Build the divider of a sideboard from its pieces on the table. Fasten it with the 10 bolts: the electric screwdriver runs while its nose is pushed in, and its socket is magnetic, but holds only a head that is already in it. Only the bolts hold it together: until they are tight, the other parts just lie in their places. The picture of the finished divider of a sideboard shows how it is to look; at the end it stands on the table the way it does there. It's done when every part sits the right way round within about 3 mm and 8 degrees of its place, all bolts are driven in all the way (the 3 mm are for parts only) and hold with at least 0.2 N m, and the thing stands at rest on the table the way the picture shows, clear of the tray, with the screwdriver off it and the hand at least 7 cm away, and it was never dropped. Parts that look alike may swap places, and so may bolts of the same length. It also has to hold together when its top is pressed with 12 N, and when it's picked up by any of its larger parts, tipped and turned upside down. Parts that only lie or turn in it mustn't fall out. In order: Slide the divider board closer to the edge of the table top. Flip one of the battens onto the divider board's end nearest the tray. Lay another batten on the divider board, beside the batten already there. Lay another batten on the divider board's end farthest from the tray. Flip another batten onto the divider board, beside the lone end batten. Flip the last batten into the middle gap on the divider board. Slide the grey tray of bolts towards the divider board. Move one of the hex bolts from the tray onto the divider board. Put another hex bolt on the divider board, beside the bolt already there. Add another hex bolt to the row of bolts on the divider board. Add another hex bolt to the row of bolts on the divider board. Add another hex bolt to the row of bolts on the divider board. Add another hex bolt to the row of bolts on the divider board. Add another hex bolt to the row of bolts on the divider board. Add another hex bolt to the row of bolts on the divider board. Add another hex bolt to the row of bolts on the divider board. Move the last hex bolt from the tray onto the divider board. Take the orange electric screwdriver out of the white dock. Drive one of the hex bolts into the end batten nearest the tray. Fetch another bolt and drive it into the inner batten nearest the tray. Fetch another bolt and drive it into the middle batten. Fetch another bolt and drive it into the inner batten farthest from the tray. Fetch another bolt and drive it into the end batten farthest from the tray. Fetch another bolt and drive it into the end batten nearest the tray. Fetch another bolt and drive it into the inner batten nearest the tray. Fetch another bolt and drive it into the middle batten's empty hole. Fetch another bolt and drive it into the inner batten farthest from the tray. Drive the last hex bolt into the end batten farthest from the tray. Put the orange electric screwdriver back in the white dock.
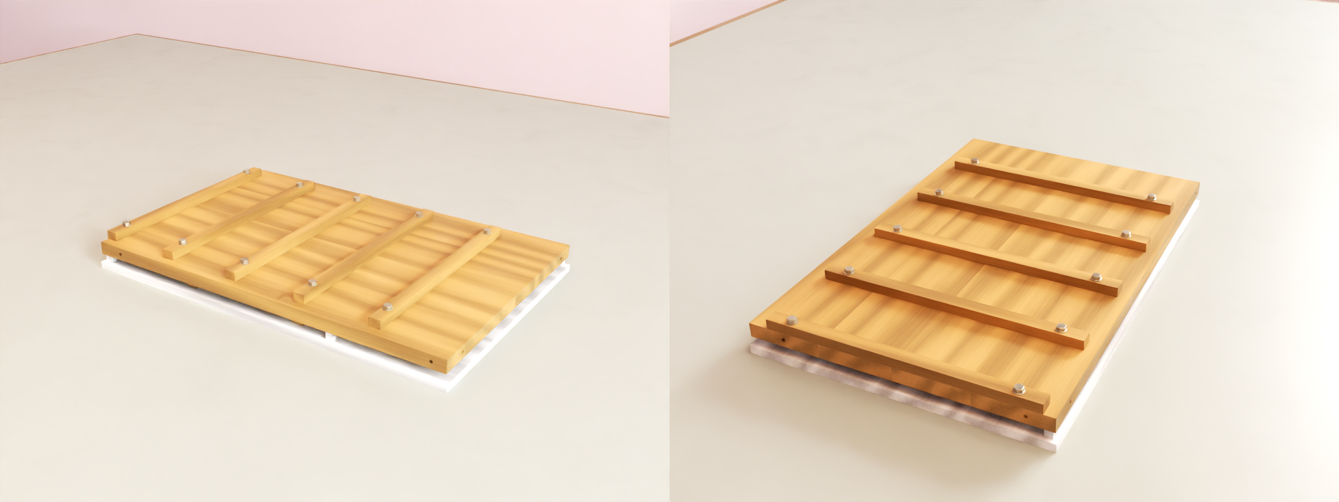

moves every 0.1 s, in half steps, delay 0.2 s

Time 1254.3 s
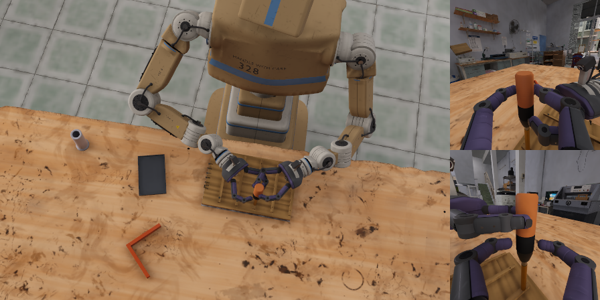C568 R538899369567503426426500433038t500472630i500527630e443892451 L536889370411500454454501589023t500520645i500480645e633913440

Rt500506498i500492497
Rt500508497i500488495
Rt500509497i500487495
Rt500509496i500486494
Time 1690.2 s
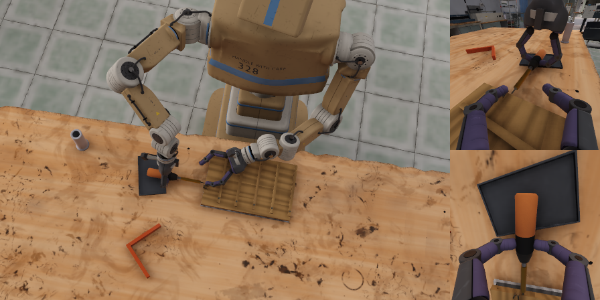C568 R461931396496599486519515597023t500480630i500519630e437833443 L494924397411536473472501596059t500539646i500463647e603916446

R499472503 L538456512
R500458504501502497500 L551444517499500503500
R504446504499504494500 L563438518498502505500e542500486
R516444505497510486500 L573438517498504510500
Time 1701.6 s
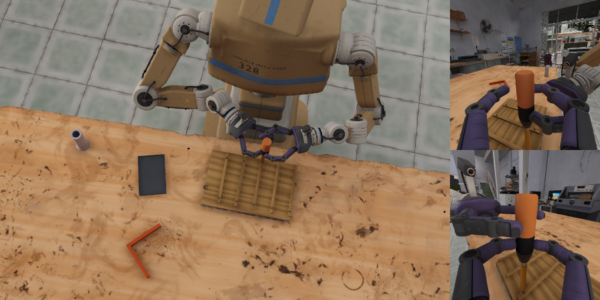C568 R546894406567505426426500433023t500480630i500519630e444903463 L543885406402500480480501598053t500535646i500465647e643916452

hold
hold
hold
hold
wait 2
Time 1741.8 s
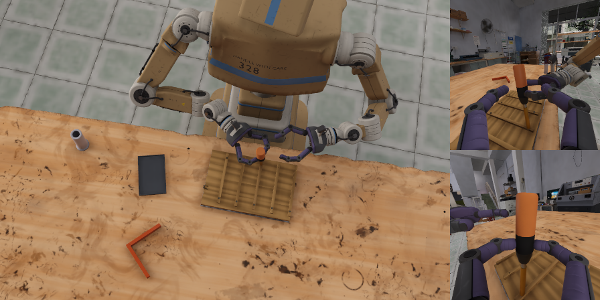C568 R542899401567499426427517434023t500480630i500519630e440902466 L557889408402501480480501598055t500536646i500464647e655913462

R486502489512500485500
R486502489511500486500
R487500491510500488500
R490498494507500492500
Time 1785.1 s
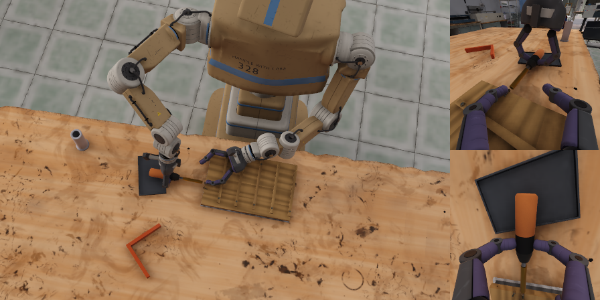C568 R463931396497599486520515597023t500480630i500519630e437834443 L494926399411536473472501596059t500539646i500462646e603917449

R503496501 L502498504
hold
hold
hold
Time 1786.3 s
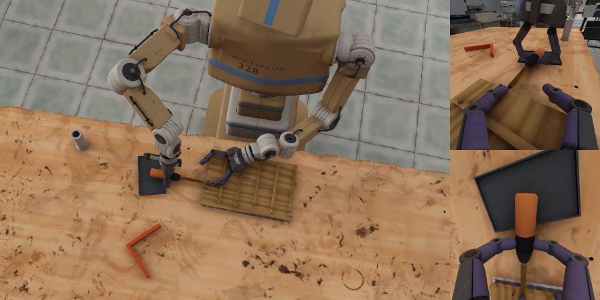C568 R464931396497599486520514597023t500480630i500519630e438834442 L494927399411536473472501596060t500539646i500462646e603917450

hold
Li500500501
hold
L504504503
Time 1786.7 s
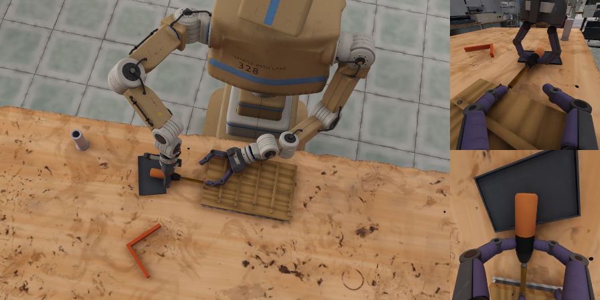C568 R464931396497599486520514597023t500480630i500519630e438834442 L494928399411536473472502596060t500539646i500462646e603917450

hold
Le488502513
hold
hold
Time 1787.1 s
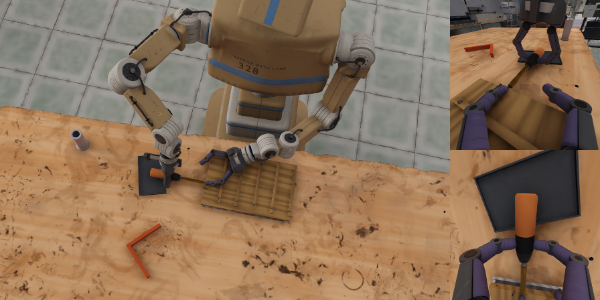C568 R464931396497599486520514597023t500480630i500519630e438834442 L494928399411536473472502596060t500539646i500462647e603917450

hold
hold
hold
Li500499500
hold
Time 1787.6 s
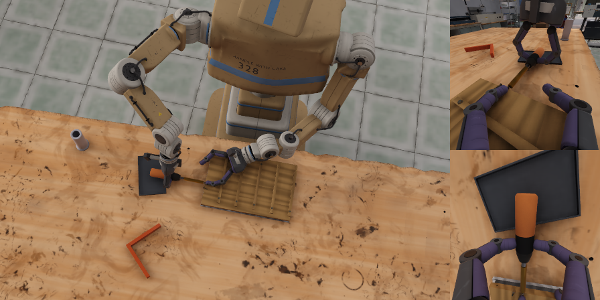C568 R464931396497599486520514597023t500480630i500519630e438834442 L494928399411535473472502596060t500539646i500462647e602918452

hold
hold
hold
hold
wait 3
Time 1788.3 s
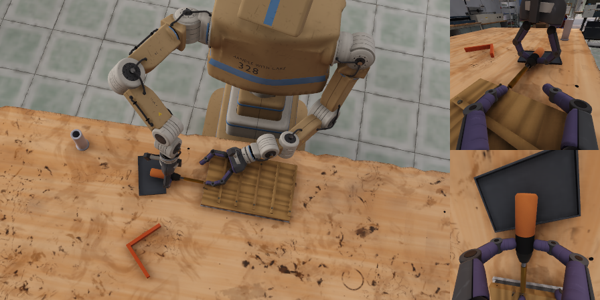C568 R464931396497599486520514597023t500480630i500519630e438834442 L494928399411535473472502596060t500539646i500462647e602918452

hold
Li500500501
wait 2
Li500501500
hold
R503494501
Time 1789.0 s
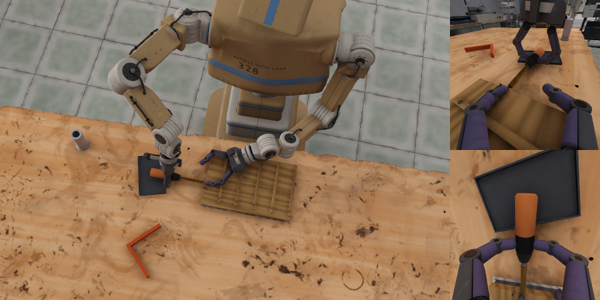C568 R464931396497599486520514597023t500480630i500519630e438834442 L494928399411535473472502596060t500539646i500462647e602918452

hold
R504494500
R505496502
R505496502
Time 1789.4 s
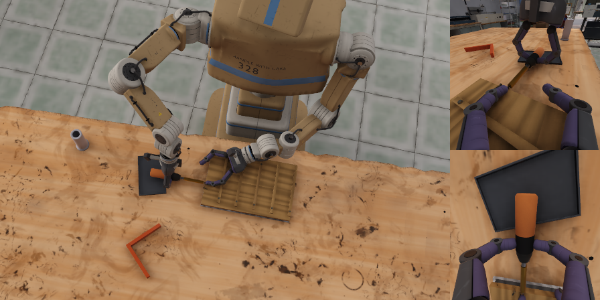C568 R464931395497599486520514597023t500480630i500519630e438834442 L494928399411535473472502596060t500539646i500462647e602918452

R505494502
R505494502
hold
hold
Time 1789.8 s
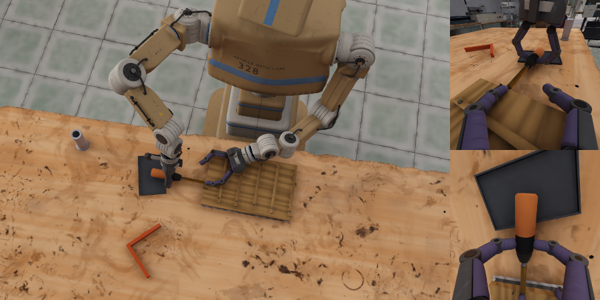C568 R465931395497599486520514597023t500480630i500519630e438834442 L494928399411535473472502596060t500539646i500462647e602918452

Li500500499
hold
hold
hold
Li500500501
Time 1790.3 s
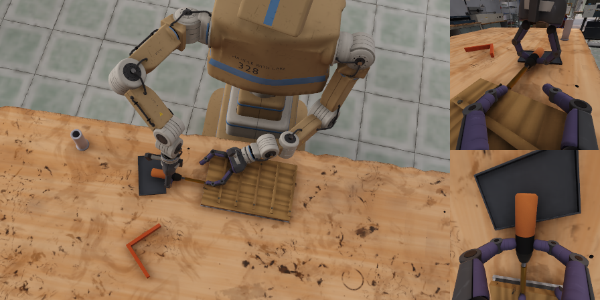C568 R465931395497599486520514597023t500480630i500519630e438834442 L494928399411535473472502596060t500539646i500462646e602918452

hold
hold
hold
hold
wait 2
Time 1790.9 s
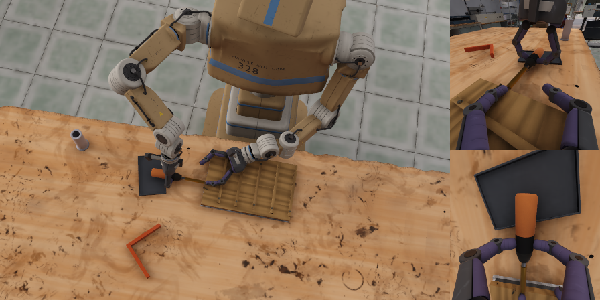C568 R465931395497599486520514597023t500480630i500519630e438834442 L494928399411535473472502596060t500539646i500462647e602918452

hold
hold
hold
Li500501501
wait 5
Li500501500
hold
hold
hold
hold
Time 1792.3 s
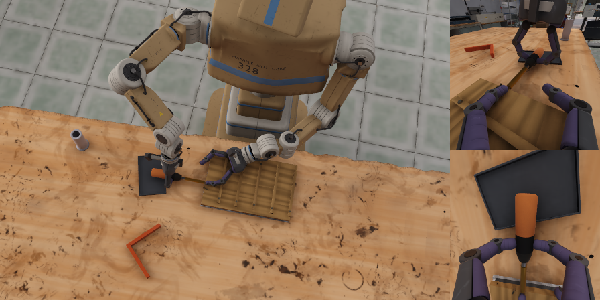C568 R465931395497599486520514597023t500480630i500519630e438834442 L494928398411535473472502596060t500539646i500462647e602918452

Li500500499
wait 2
R507496501
R510496502
R512494501 Li500500501
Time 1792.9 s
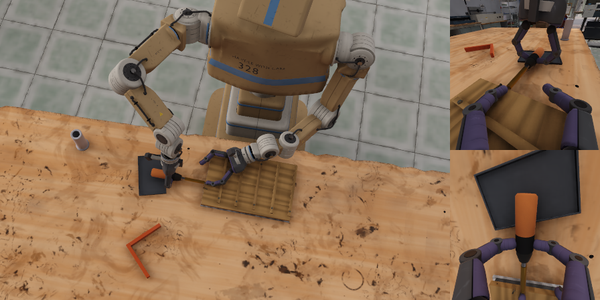C568 R465931395497599486520514597023t500480630i500519630e438834442 L494928399411535473472502596060t500539646i500462646e602918452

hold
Li500501501
hold
R506496499
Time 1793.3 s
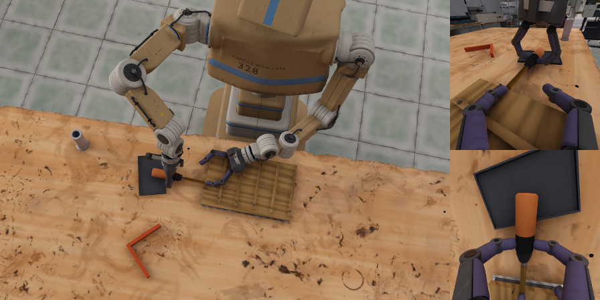C568 R465931395497599486520514597023t500480630i500519630e439834441 L494928399411536473472502596060t500539646i500461646e602918452

R504496500
R503496501
R502494504
R502494504
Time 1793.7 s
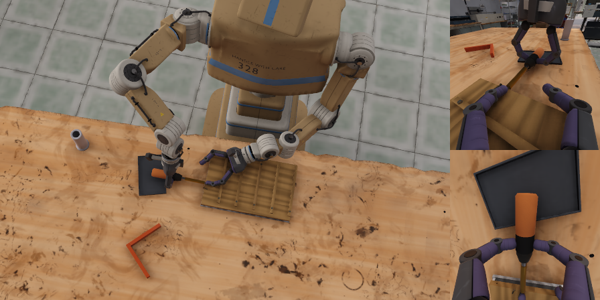C568 R465931395497599486520514597023t500480630i500519630e439834441 L494928399411535473472502596060t500539646i500462647e602918452

hold
hold
hold
hold
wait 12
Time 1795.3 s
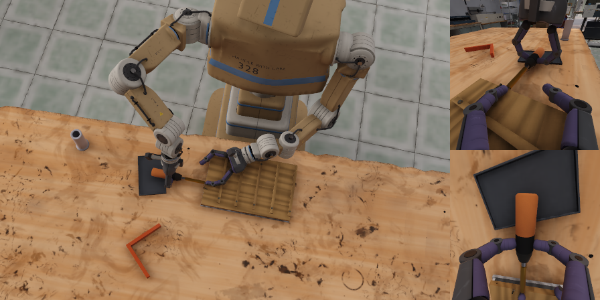C568 R465931396497599486520514597023t500480630i500519630e438834442 L494928399411535473472502596060t500539646i500462647e602918452

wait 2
R504496500
R511496499
R517496498
R517496498
R514494497
hold
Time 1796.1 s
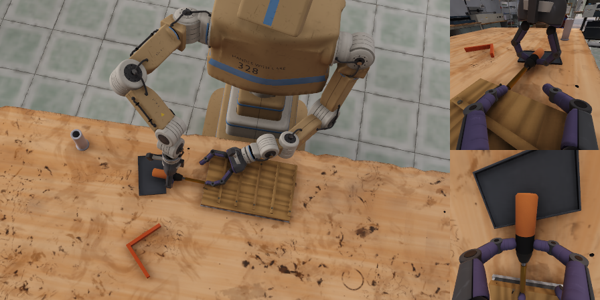C568 R466931395497599486520514597023t500480630i500519630e439834441 L494928399411536473472502596060t500539646i500462647e602918452

hold
R507494501 L502504504
R504494500 Li500505500
R503496501
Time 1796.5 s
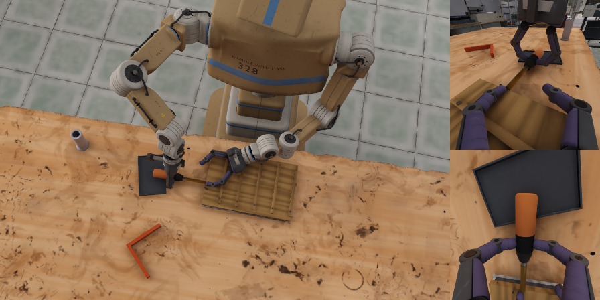C568 R467931395497599486520514597023t500480630i500519630e440834441 L494928398411536473472502596063t500539646i500459647e602918452

R501496502 Li500506500
hold
R503494501 Li500507499
hold
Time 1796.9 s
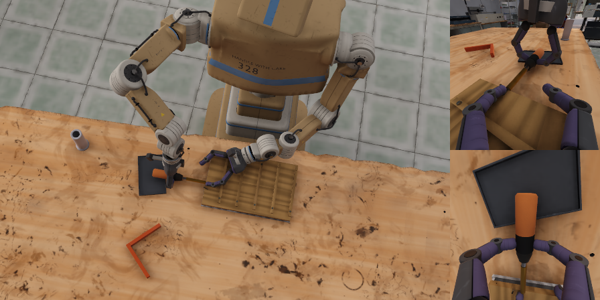C568 R466931395497599486520514597023t500480630i500519630e439834441 L494928398411535473472502596063t500539646i500459647e602918452

Li500508499
hold
hold
Li500508499
Li500509499
hold
hold
Li500509499
hold
hold
Li500509499
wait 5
R506496499 Li500509500
R511496499
hold
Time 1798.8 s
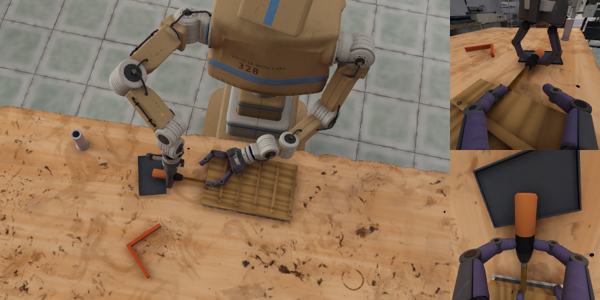C568 R466931395497599486519514597023t500480630i500519630e439834441 L494928398411536473471502596060t500539646i500462646e602918452

R511494499
hold
Li500508499
R506494499
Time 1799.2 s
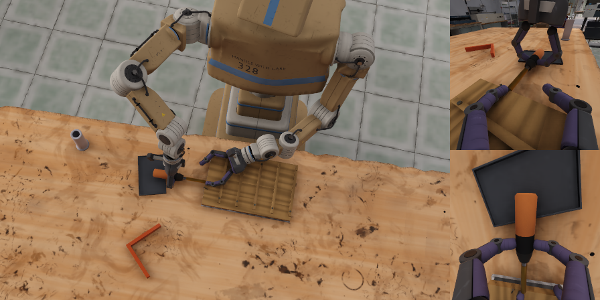C568 R467931395496599486519514597023t500480630i500519630e440834441 L494928398411536472471502596059t500539646i500463647e602918452

R505494497
R502494499 Li500507499
R500494500
R500494500
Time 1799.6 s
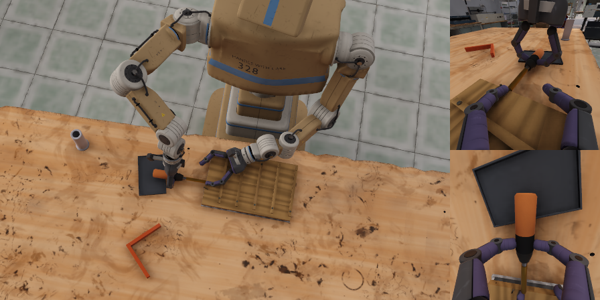C568 R466931395497599486519514597023t500480630i500519630e440834441 L494928398411535473471502596059t500539646i500463647e602918452

hold
hold
Li500506498
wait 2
Li500505499
hold
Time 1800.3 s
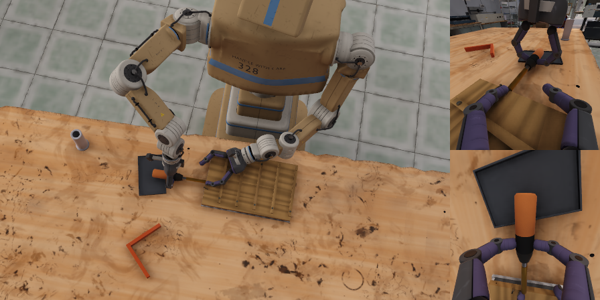C568 R466931395497599486519514597023t500480630i500519630e439834441 L494928398411535473472502596059t500539646i500463646e602918452

Li500505500
hold
hold
Li500505500
hold
hold
Li500504500
hold
hold
hold
hold
hold
hold
Li500503500
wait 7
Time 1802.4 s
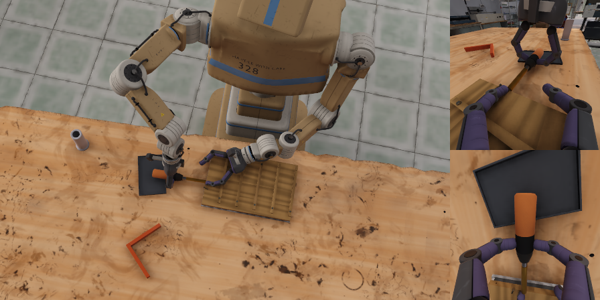C568 R466931395497599486519514597023t500480630i500519630e439834441 L494928398411536473472502596059t500539646i500463647e602918452

hold
Li500502500
hold
hold
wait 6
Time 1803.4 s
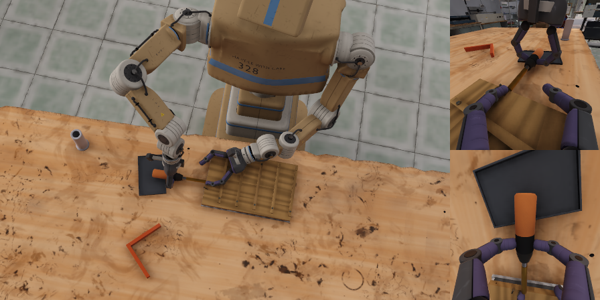C568 R466931395497599486519514597023t500480630i500519630e439834441 L494928398411536473472502596059t500539646i500462647e602918452

hold
hold
Li500501500
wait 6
R500494500 L503500501
L501498502
L502496504
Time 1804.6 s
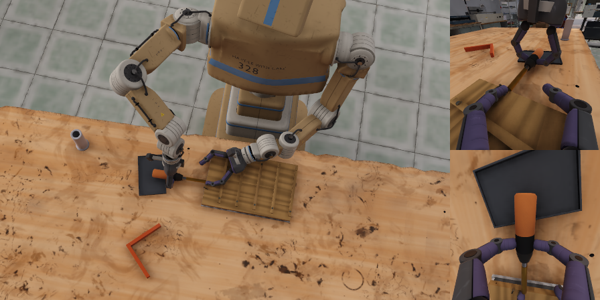C568 R466931395497599486519514597023t500480630i500519630e439834441 L494928398411536473472502596060t500539646i500462647e602918452

L503494505
L503492505
R499494503 L502490504
L501488502e504496487
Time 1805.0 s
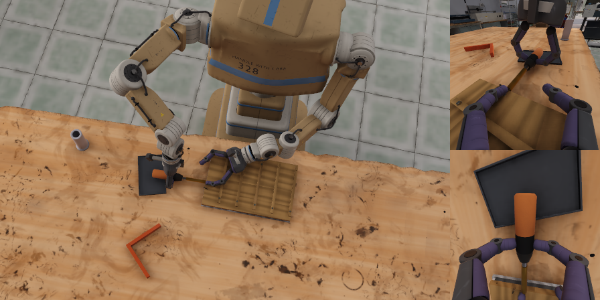C568 R466931395497599486519514597023t500480630i500519630e439834441 L494927399411536473472501596060t500539646i500462647e602918452

R499496503 L502488499
R496496502 L501488497i500499500e508494480
R493496504 L500490496
R490496503 L500492496
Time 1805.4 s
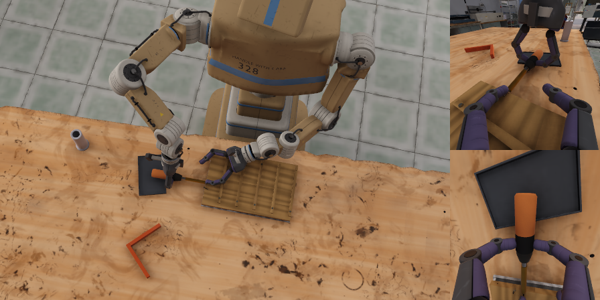C568 R465931395497599486520514597023t500480630i500519630e439834442 L494926399411536473472501596059t500539646i500463647e602917450

R488496504 L498492496
R488494506 L498494496
R490494507
R496494504
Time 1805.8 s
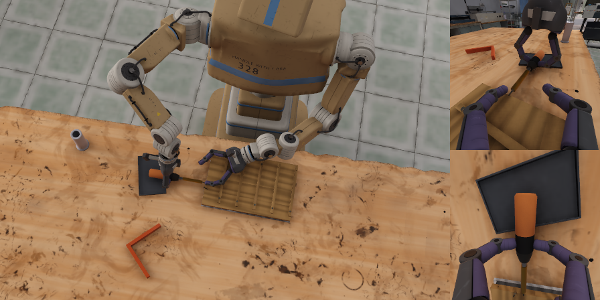C568 R463931395497599486520514597023t500480630i500519630e437834443 L493925397411536473472501596060t500539646i500462647e602916448

hold
hold
hold
hold
hold
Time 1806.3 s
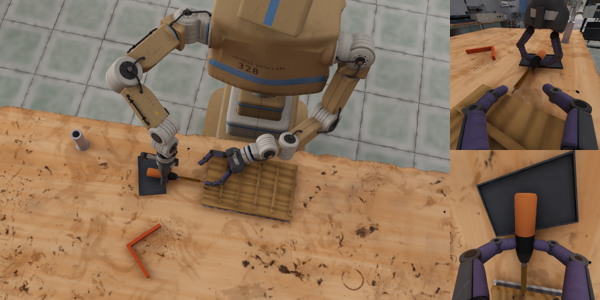C568 R461931396497599486520514597023t500480630i500519630e436834444 L493925397411536473472501596060t500539646i500462647e602916447

hold
hold
hold
hold
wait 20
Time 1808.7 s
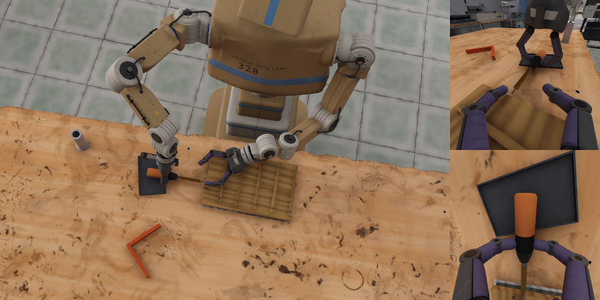C568 R461931396497599486520514597023t500480630i500519630e436834444 L493925397411536473472501596060t500539646i500462647e602916447

hold
hold
hold
hold
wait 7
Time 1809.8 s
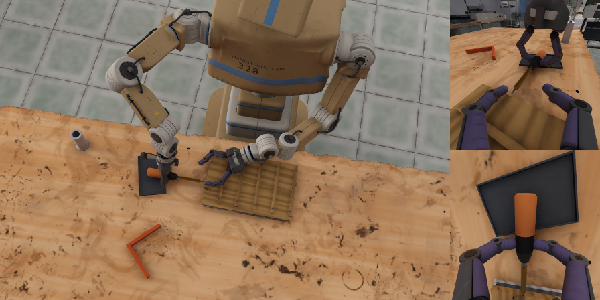C568 R461931396497599486520514597023t500480630i500519630e436834444 L493925397411536473472501596060t500539646i500462647e602916447

hold
hold
hold
hold
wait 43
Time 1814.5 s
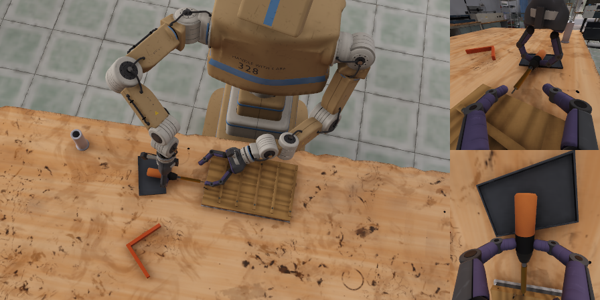C568 R461931396497599486520514597023t500480630i500519630e436834444 L493925397411536473472501596060t500539646i500462647e602916447

hold
L503494501
R501492502 L511490504
R499488503 L520482508
R499476503 L533466512
R499464503 L546450515499500503500
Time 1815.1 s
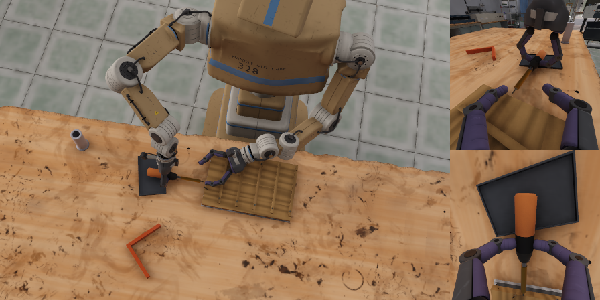C568 R461930396497599486520514597023t500480630i500519630e436834444 L494924397411536473472501596060t500539646i500462647e603916447

R502454504500504496500 L563442513500500504500
R509448504499508489500 L576440513499502507500e552500483
R527446504499514480500 L584442511498504510500
R544450507497520472500 L590446510497504513500t500499500i500502500
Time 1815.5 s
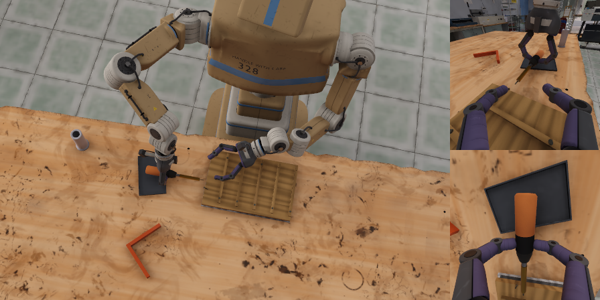C568 R461924396498599486521514597023t500480630i500519630e435830446 L504915400410535473471501596060t500539646i500462647e608918448

R555454508497526463500 L597454509496504513500i500501500
R562460507499530458500 L596458508496506515500
R564466506502532456500 L595458510496506515500
R562470507507532456500e477520521 L596456512496506515500
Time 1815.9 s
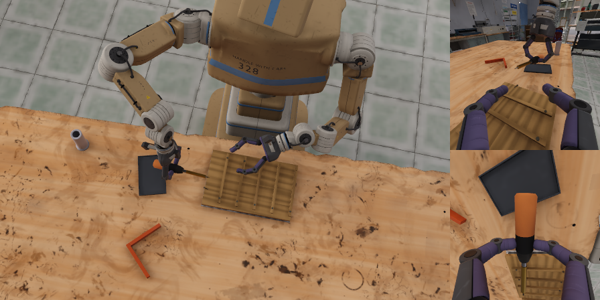C568 R469914397516597483537510592023t500480630i500519630e429829452 L523903402407526473472501596058t500538646i500463647e624918447

R560472508509532455500 L598454511496506515500
R557476507511532456500 L598454507495506516500
R554480504514532457500 L595458506496506518500
R554482504517532458500 L595464506497504517500
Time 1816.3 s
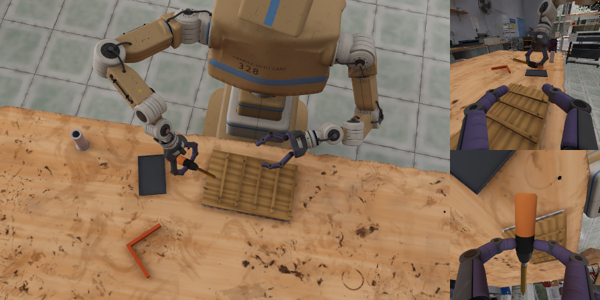C568 R483908398541589479559491580023t500480630i500519630e423833457 L544894404404516476476501597058t500538646i500463647e644915450

R553482502520530459500 L588466509496504515500
R551482503521530458500 L574466510496504513500
R547486505522530460500 L550474506
R547488503524530459500 L530484503498502505500
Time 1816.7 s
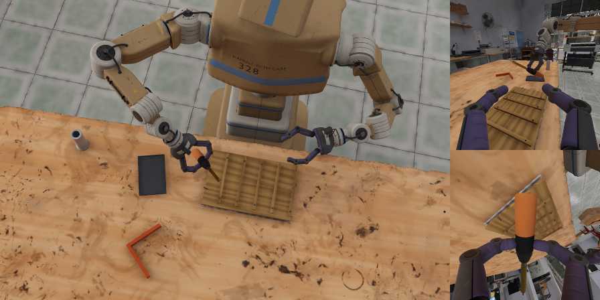C568 R496904399562575477569462562023t500480630i500519630e420841460 L563886405402505479479501598058t500538646i500463647e660909459

R547486503525530461500 L514492502
R547486503528528461500e498530501
R545490504528526461500
R546492506529526461500i500479487
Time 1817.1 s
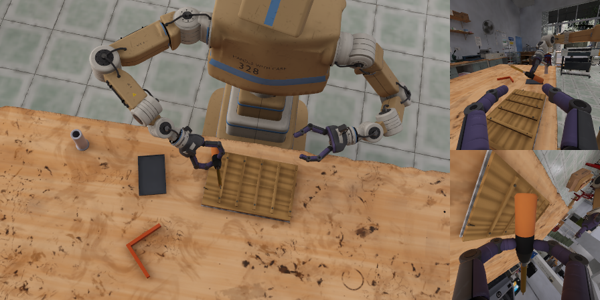C568 R507901399576559474565433536023t500479630i500519630e418849461 L571883406402501480480501598058t500538646i500463647e665907463

R542490508530526462500
R543490510532526461500
R547490508532526461500
R546490506533524463500
